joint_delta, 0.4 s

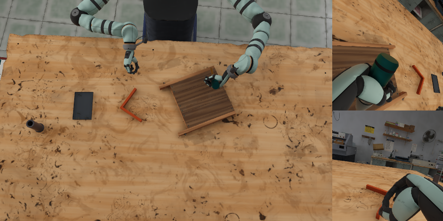R joints 71 66 -44 130 50 -97 144, 616 -153 103, 52 42 -74, 81 -50 29, 0, tips 15 33 90, 16 42 91, 5 37 58. L joints 85 68 -40 78 -84 81 -122, 667 182 182, -17 -97 -20, -67 -4 74, 0, tips 12 -42 100, 19 -39 101, 4 -30 97. Torso joints 82. Base. Camera 1153 14 1466, -25 -1 -97, -5 100 1

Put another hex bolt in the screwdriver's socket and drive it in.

R500500500500500500500501t500501500i500499499m500500500 L486495500457528548337500t509488494i496513492m500503498
